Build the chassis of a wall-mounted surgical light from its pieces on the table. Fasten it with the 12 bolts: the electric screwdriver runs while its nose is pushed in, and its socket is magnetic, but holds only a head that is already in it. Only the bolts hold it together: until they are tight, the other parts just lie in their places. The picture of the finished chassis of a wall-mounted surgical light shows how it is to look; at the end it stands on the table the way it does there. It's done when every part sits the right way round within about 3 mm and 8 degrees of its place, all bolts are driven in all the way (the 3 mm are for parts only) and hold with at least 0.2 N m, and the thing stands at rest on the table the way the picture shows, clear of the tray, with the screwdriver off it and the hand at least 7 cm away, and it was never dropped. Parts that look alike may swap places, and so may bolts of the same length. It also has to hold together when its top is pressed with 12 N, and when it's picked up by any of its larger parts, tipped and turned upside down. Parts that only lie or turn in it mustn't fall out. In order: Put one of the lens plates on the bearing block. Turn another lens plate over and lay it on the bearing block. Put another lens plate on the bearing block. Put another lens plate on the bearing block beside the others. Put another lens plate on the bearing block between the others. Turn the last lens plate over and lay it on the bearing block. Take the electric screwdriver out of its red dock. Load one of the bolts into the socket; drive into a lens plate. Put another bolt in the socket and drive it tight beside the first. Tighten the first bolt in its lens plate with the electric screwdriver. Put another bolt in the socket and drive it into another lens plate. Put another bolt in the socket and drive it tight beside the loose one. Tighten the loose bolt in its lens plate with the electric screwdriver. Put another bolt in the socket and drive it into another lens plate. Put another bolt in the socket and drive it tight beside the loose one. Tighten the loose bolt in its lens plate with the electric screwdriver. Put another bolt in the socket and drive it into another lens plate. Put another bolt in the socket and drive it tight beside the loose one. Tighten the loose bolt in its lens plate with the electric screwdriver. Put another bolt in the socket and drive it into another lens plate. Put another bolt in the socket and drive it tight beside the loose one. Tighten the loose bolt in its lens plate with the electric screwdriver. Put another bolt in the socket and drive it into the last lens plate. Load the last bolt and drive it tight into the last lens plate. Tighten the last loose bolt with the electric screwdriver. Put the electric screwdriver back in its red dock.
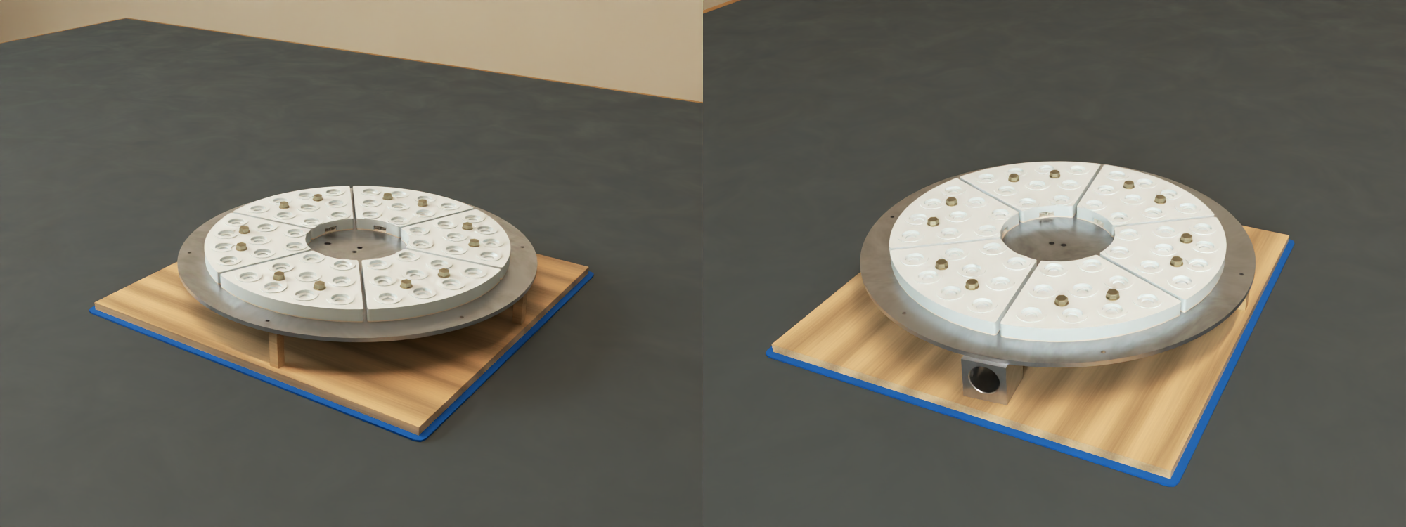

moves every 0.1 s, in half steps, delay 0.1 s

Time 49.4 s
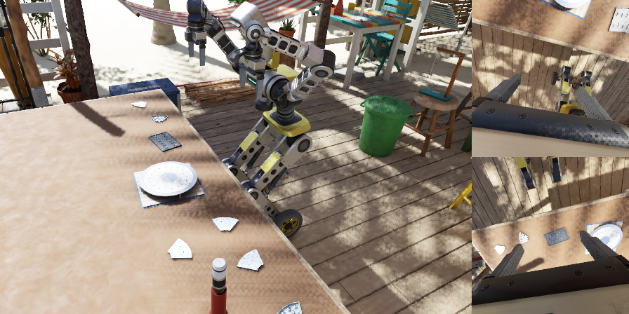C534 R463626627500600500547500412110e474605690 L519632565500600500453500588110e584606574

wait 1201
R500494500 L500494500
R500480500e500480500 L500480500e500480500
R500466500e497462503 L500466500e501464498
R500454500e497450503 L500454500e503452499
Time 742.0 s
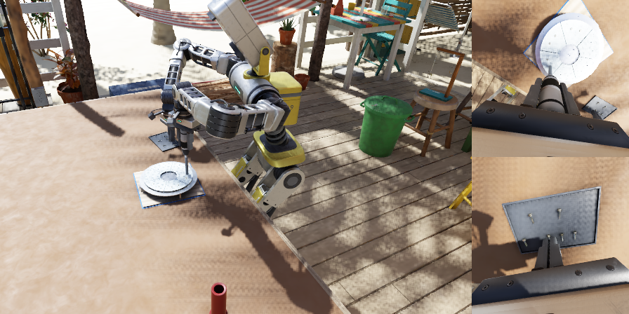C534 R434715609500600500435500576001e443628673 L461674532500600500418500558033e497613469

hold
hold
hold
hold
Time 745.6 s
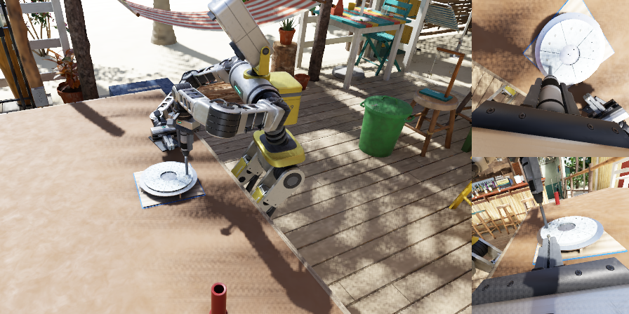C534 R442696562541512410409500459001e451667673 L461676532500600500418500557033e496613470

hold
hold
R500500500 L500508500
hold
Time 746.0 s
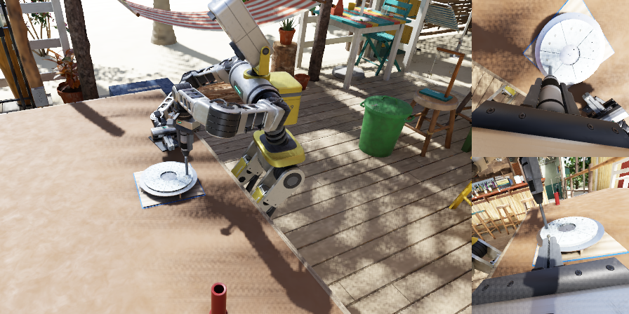C534 R442696562541512410409500459001e451667673 L461676532500600500418500557033e496613470

hold
hold
hold
hold
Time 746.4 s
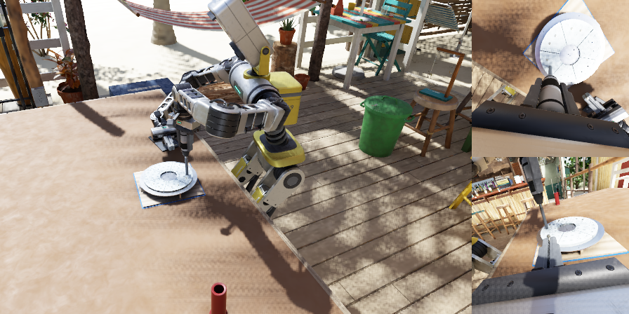C534 R442696562541512410409500459001e451667673 L461676532500600500418501557033e496613470

hold
hold
hold
hold
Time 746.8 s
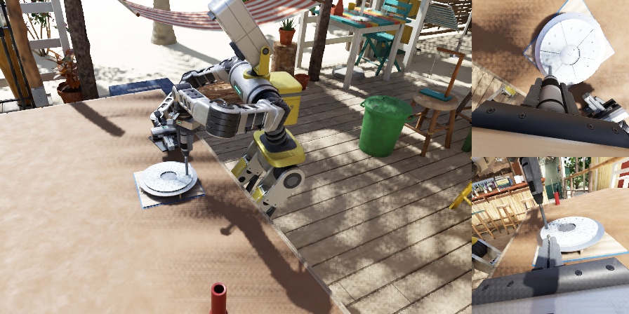C534 R442696562541512410409500459001e451667673 L461676532500600500418500557033e496613470

hold
hold
hold
hold
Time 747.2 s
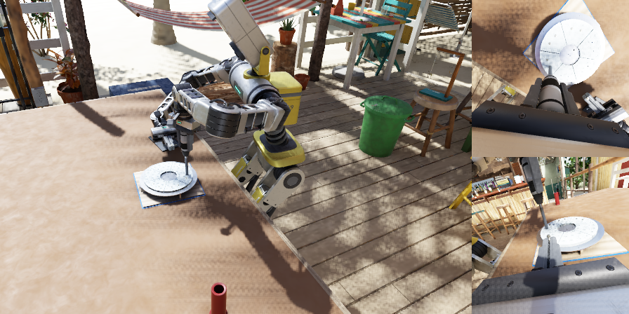C534 R442696562541512410409500459001e451667673 L461676532500600500418500557033e496613470

hold
L500504500
L500500500
L500498500
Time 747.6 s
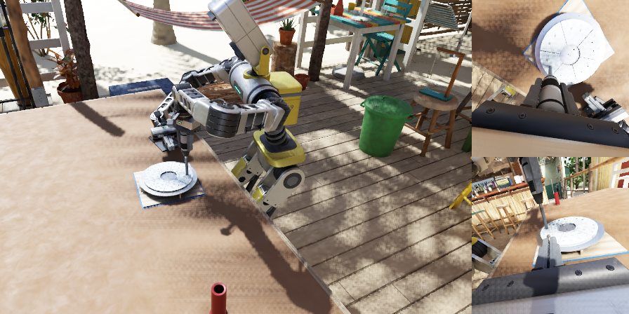C534 R442696562541512410409500459001e451667673 L461675532500600500418500557033e496613470

hold
L500500500
hold
hold
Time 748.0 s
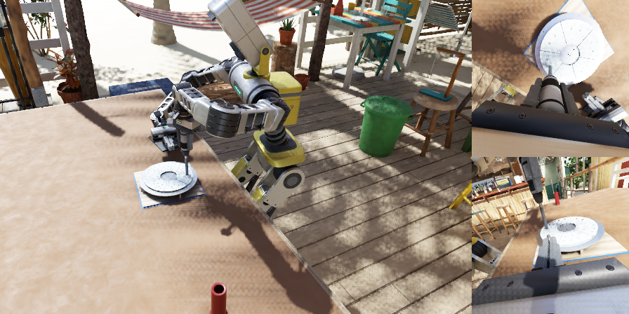C534 R442696562541512410409500459001e451667673 L461675532500600500418500557033e496613470

hold
hold
hold
hold
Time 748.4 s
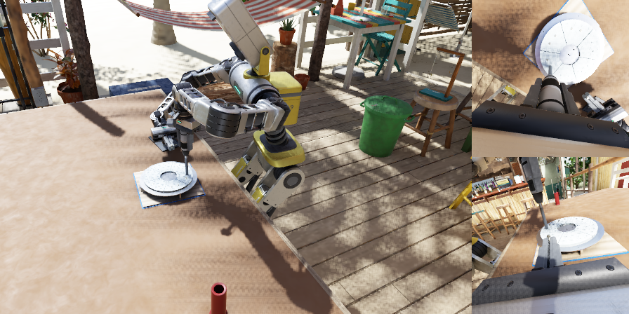C534 R442696562541512410409500459001e451667673 L461675532500600500418500558033e496613470

hold
hold
hold
hold
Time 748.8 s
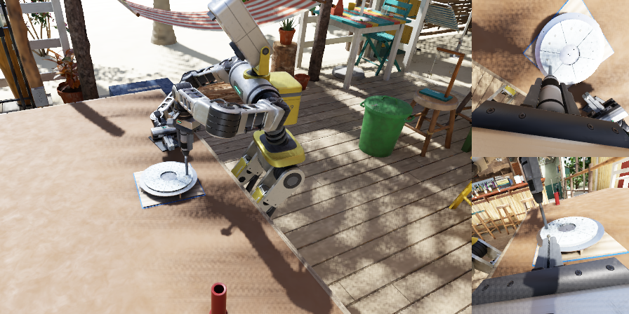C534 R442696562541512410409500459001e451667673 L461675532500600500418500558033e496613470

L500498500
L500494500
L499488497
L500482496
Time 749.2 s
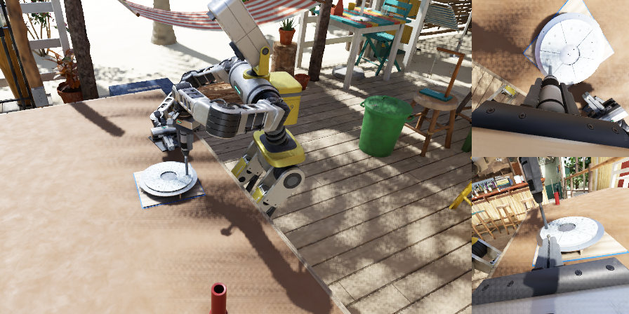C534 R442696562541512410409500459001e451667673 L461675532501600500418500558033e497613469

L501482487
L499490476
L498496471
L500500478
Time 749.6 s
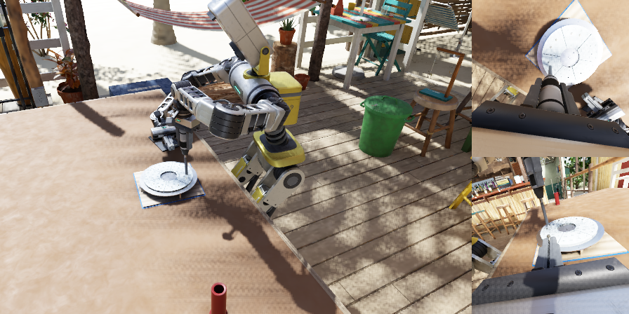C534 R442696562541512410409500459001e451667673 L461672527500600500418500558033e500613467

L501504487
L500504494
L500504496
hold
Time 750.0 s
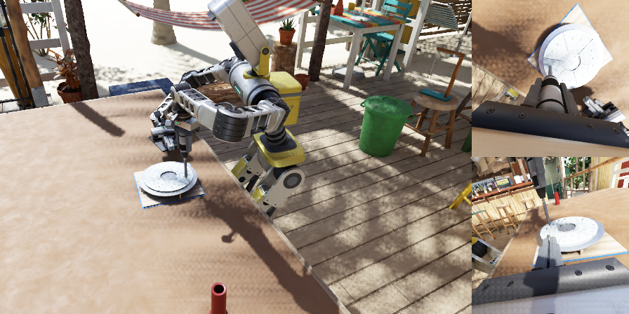C534 R442696562541512410409500459001e451667673 L461673525500600500418500558033e501614466

L500502500
L499502502
L501502503
L502502501
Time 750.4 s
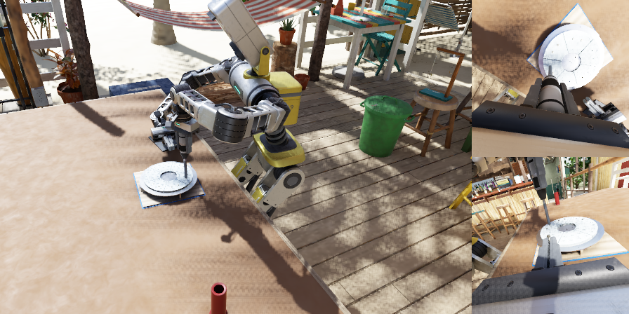C534 R442696562541512410409500459001e451667673 L461674526501600500418500558033e501614466

L500502500
L500502500
hold
hold
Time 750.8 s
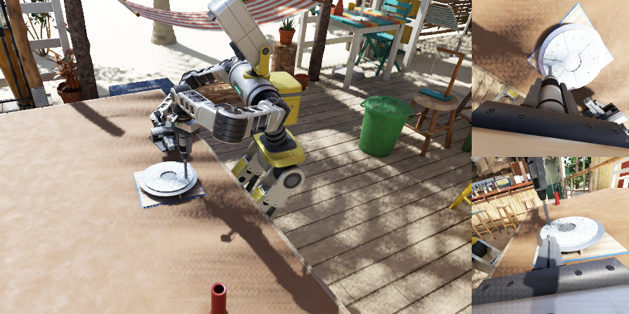C534 R442696562541512410409500459001e451667673 L461674525500600500418500558033e501614466

hold
hold
hold
hold
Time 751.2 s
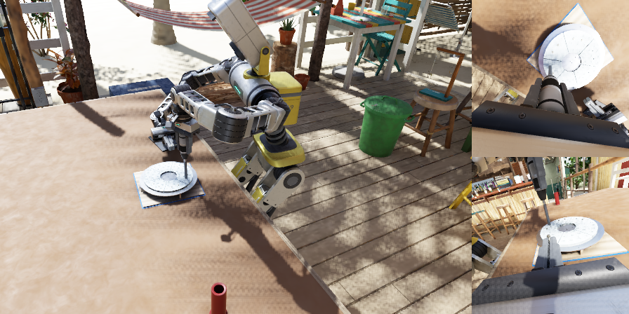C534 R442696562541512410409500459001e451667673 L461674525500600500418500558033e501614466

hold
hold
hold
hold
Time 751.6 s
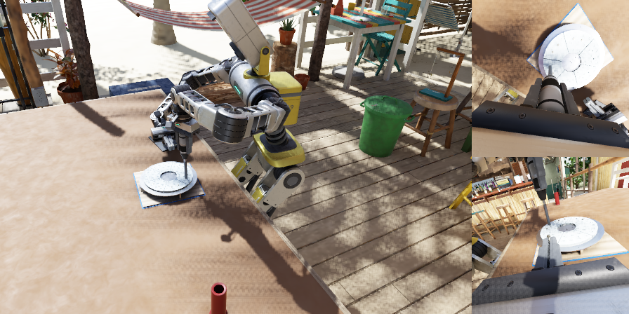C534 R442696562541512410409500459001e451667673 L461674525500600500418500558033e501614466

hold
hold
hold
L500502500
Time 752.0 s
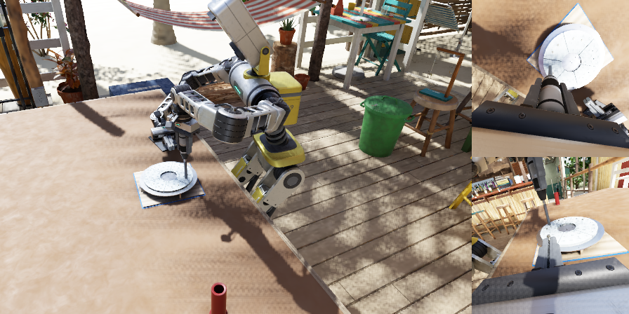C534 R442696562541512410409500459001e451667673 L461674525500600500418500558033e501614466

L500504500
L500508500
L500510500
hold
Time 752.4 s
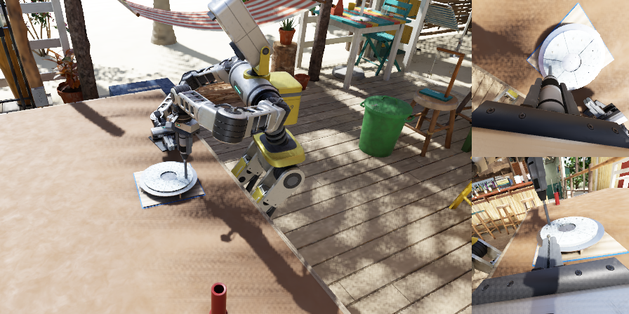C534 R442696562541512410409500459001e451667673 L461675525500600500418500558033e501615466

L500508500
hold
hold
hold
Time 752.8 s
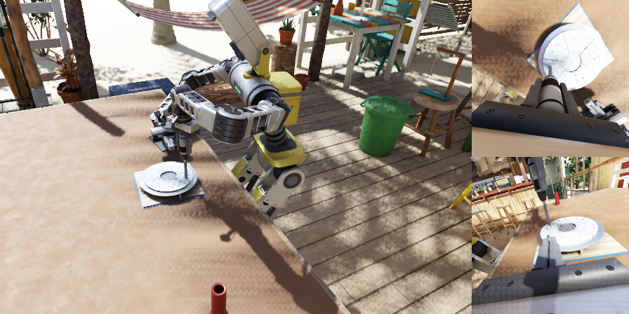C534 R442696562541512410409500459001e451667673 L461675525500600500418500558033e501615466

hold
L500508500
hold
hold
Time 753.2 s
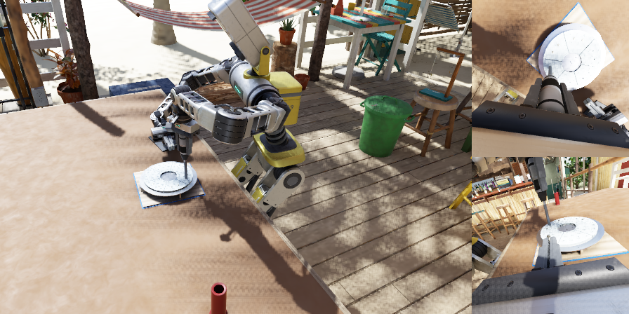C534 R442696562541512410409500459001e451667673 L461675525500600500418500558033e501615466

hold
hold
hold
hold
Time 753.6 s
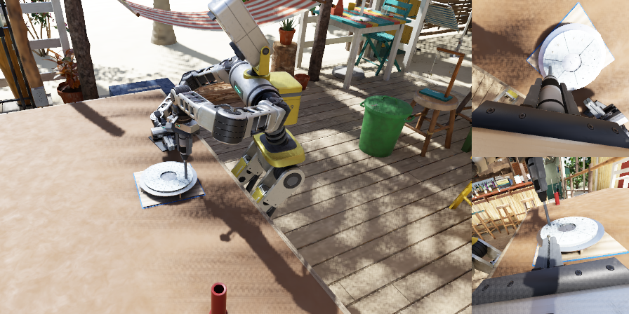C534 R442696562541512410409500459001e451667673 L461675525500600500418500558033e501615466

L500508500
hold
hold
hold
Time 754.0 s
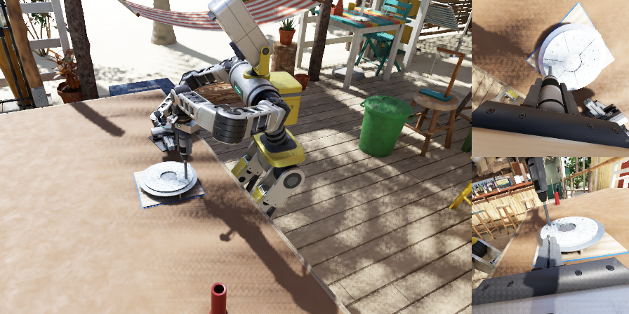C534 R442696562541512410409500459001e451667673 L461676525500600500418500558033e501615466

hold
hold
hold
hold
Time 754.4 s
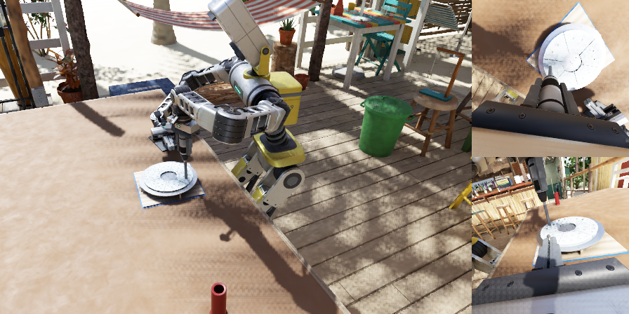C534 R442696562541512410409500459001e451667673 L461676525500600500418500558033e501615466

hold
hold
hold
hold
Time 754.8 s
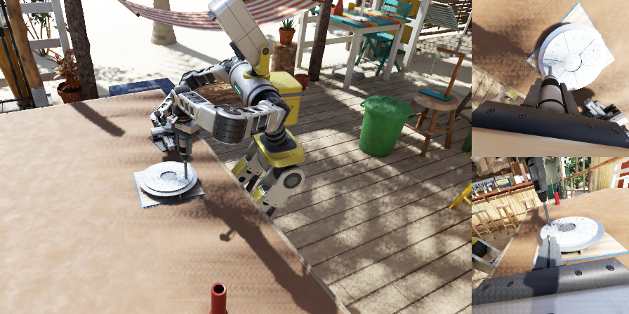C534 R442696562541512410409500459001e451667673 L461676525500600500418500558033e501615466

hold
hold
hold
L500506500
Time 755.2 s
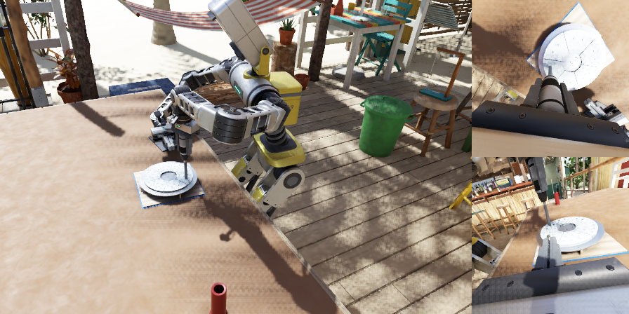C534 R442696562541512410409500459001e451667673 L461676525501600500418500557033e501615466

hold
hold
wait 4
L500504500
L500502500
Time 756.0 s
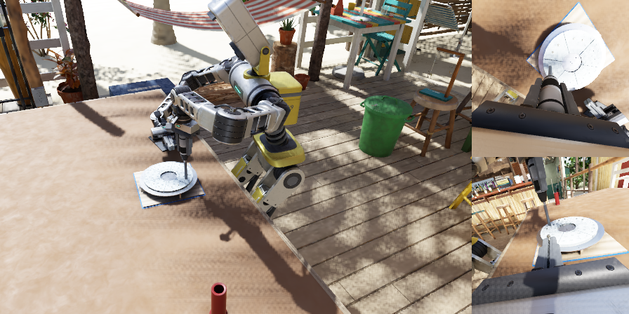C534 R442696562541512410409500459001e451667673 L461676525500600500418500558033e501615466

L500500500
L500498500
hold
L500500500
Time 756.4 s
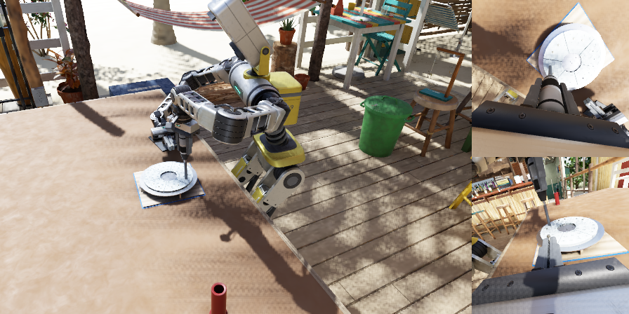C534 R442696562541512410409500459001e451667673 L461675525500600500418500558033e501615466

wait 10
L500498500
L499494502
L497488507
L492480514e491482512
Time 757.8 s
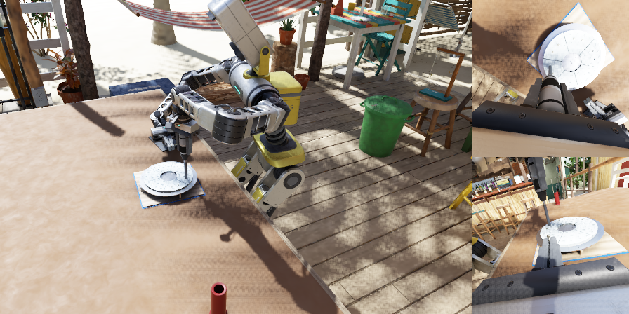C534 R442696562541512410409500459001e451667673 L461675526501600500418501557033e500614466

L485474527
L481472533
L476468546
L469464557
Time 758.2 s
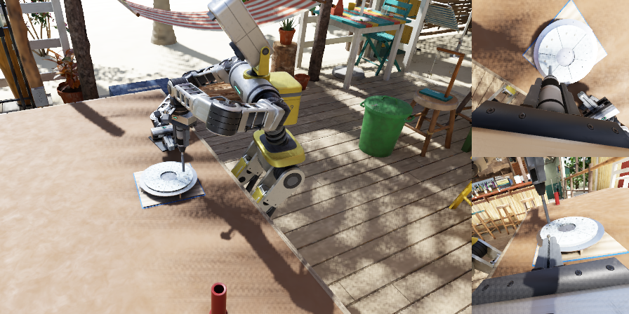C534 R442696562541512410409500459001e451667673 L457668533501600500418500558033e495610472

L464460565
L460460570
L460466570e458474565
L465472564
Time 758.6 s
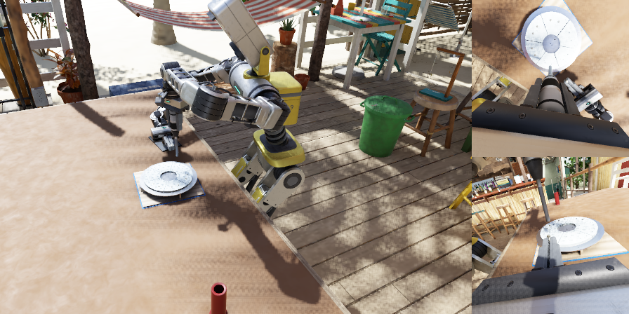C534 R442696562541512410409500459001e451667673 L448660548501600500418501558033e484605486

L471480553
L476486544
L482492536
L488498525
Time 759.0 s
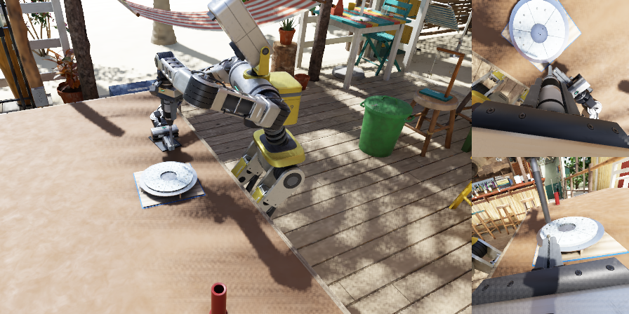C534 R442696562541512410409500459001e451667673 L443657559501600500418501558033e478603496

L494502515
L497504507
hold
hold
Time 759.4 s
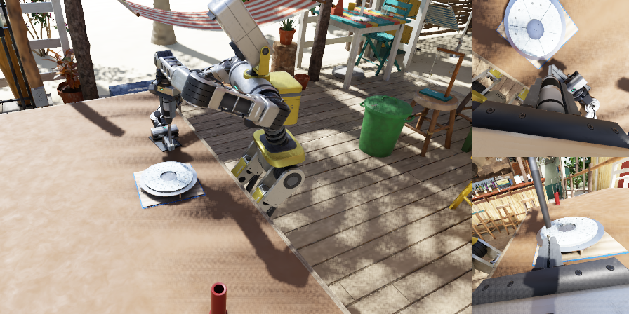C534 R442696562541512410409500459001e451667673 L442658561500600500418500558033e477603498

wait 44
L499500502
L500502504
L502506507
L501508509
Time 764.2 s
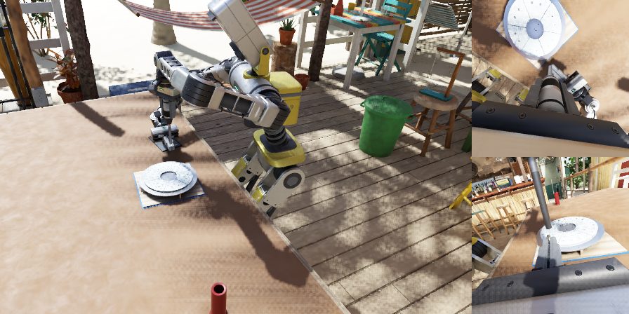C534 R442696562541512410409500459001e451667673 L442659561500600500418500558033e477604498

L501508509
L500506504
L501504503
L500504500
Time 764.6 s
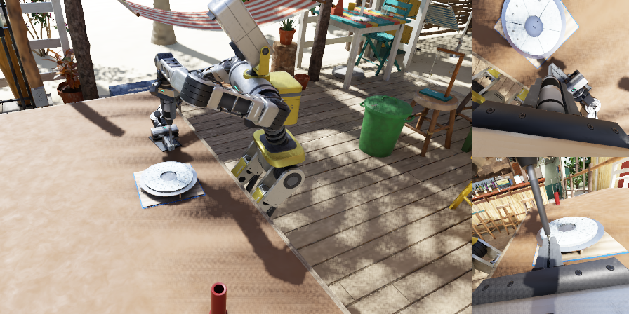C534 R442696562541512410409500459001e451667673 L442661563501600500418500558033e476604499

L500506500
L500506500
L500506500
L500510500
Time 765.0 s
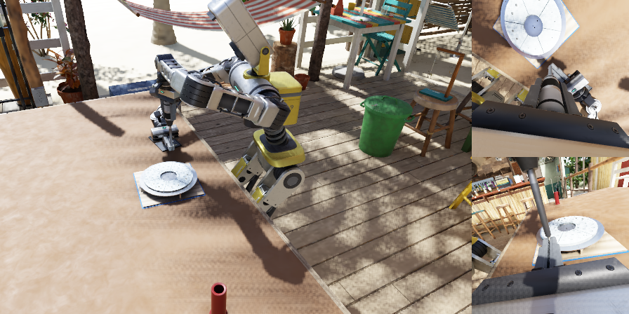C534 R442696562541513410409500459001e451667673 L442662563501600500418500558033e476605499

L500512500
L502512501
L502512501
hold
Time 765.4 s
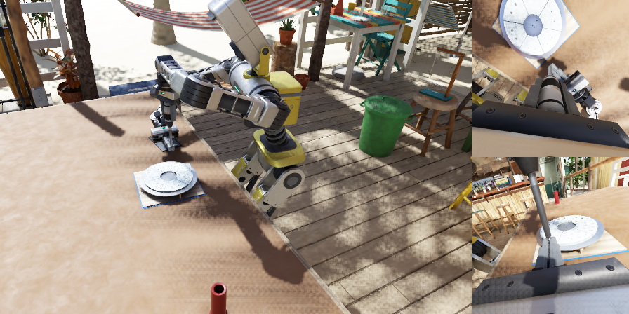C534 R442697562541513410409500459001e451667673 L442663563500600500418500558033e476605499

hold
L500504500
L500500500
L500498500
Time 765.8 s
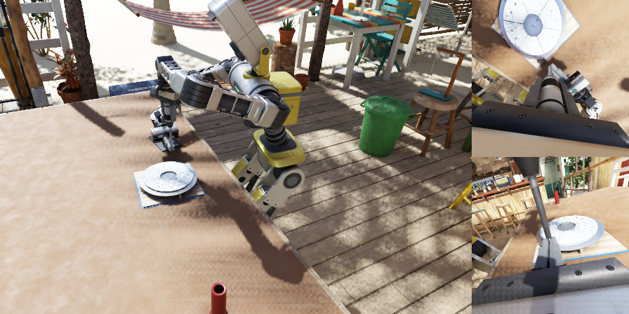C534 R442696562541513410409500459001e451667673 L442663563500600500418500557033e476605499

hold
hold
L502502501
hold
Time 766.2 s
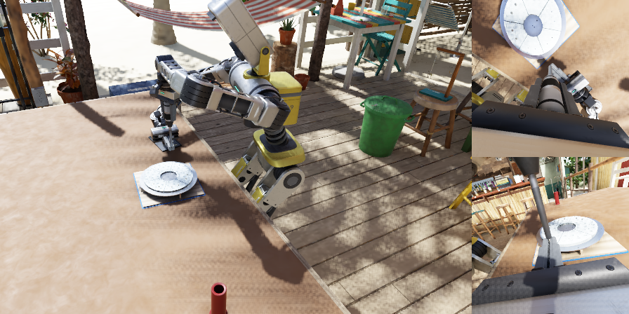C534 R442696562541513410409500459001e451667673 L442662563500600500418500557033e476605499

hold
R500498500
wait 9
R500498500500500500514
R500498500500500500507
L500500500
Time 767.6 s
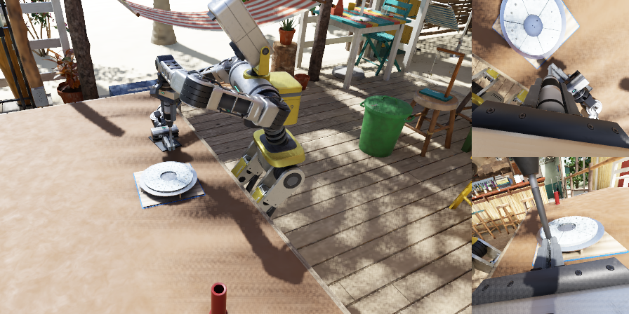C534 R442696562541513410409500458014e451666673 L442663563500600500418500558033e476605499

hold
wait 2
R499502502
R498502506
R496504511503500499500 L501496498
